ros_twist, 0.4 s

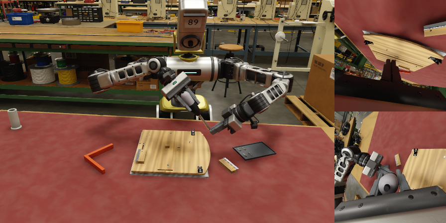R 470 -19 219, 40 66 -64, 39 -75 -53, 33. L 467 69 107, -29 -67 -69, 96 -24 -17, 2. Base. Camera 1408 -137 628, -91 2 -42, 2 100 0

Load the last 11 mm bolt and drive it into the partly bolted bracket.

right_twist: {linear: {x: -0.001, y: 0.004, z: 0.002}, angular: {x: -0.01, y: -0.31, z: 0.45}}
right_gripper: {position: 0.023}
left_twist: {linear: {x: 0.003, y: -0.001, z: 0.001}, angular: {x: 0.00, y: 0.22, z: -0.32}}
left_gripper: {position: 0.000}
cmd_vel: {linear: {x: 0.000, y: 0.000}, angular: {z: 0.000}}
